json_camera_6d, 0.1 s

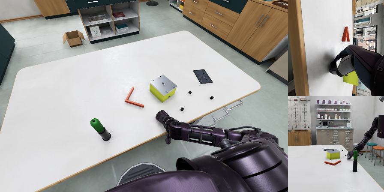R 117 132 713, 34 9 94, -81 -47 34, 12, tips 12 22 105, 13 57 106, 6 37 58, -8 33 52, -18 33 47. Base. Head -18 54. Camera 1426, 0 -59 -81
{"arm": {"position": [0.117, 0.132, 0.713], "rotation": [-0.474, 0.876, 0.089, -0.811, -0.474, 0.342], "gripper": 0.012, "thumb": [0.012, 0.022, 0.105], "index": [0.013, 0.057, 0.106], "middle": [0.006, 0.037, 0.058], "ring": [-0.008, 0.033, 0.052], "little": [-0.018, 0.033, 0.047]}, "base": [0.000, 0.000, 0.000], "head": [-0.316, 0.941]}

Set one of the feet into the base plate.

{"arm": {"position": [0.118, 0.131, 0.714], "rotation": [-0.539, 0.827, -0.162, -0.816, -0.465, 0.342], "gripper": 0.013, "thumb": [0.013, 0.022, 0.105], "index": [0.013, 0.057, 0.105], "middle": [0.006, 0.037, 0.060], "ring": [-0.008, 0.033, 0.054], "little": [-0.018, 0.033, 0.048]}, "base": [0.000, 0.000, 0.000], "head": [-0.315, 0.941]}
